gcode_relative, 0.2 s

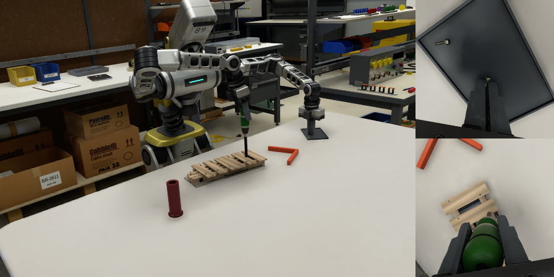R 409 -4 983, 11 24 -96, 91 -42 0, 31. L 348 473 775, 0 0 -100, 100 8 0, 2. Base. Camera 1396 -961 1398, -74 58 -34, 63 77 -7

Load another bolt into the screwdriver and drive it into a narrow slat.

T1 G91 G1 X-7.6 Y7.2 Z3.7 A0.0 B0.0 C0.0 S21.1
T2 G91 G1 X-0.6 Y-1.1 Z11.0 A-0.3 B0.2 C0.8 S0.0
